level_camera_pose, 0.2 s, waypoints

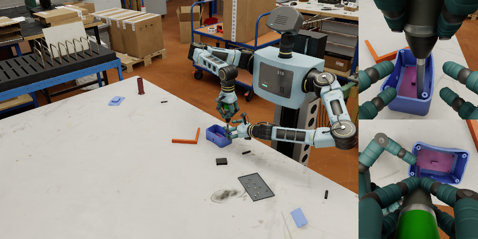R 190 767 1316, 1 100 0, -74 1 68, 0, tips 20 -5 126, 19 9 128, -19 11 129, -19 -13 130. L 196 836 1307, -66 30 69, 73 0 69, 53, tips 19 35 118, 19 -35 118, -19 -35 118, -19 35 118. Base. Camera 929, -3 51 86, 100 6 0
R548692579501600500426501568000t500500500i500500500m500500500r500500500 L549709577434530569573500569053t500500500i500500500m500500500r500500500 B500500500

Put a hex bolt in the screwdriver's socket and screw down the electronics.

Rt498513492i500470479m500468478r500535477 L549709577434530569573500569054m500499500
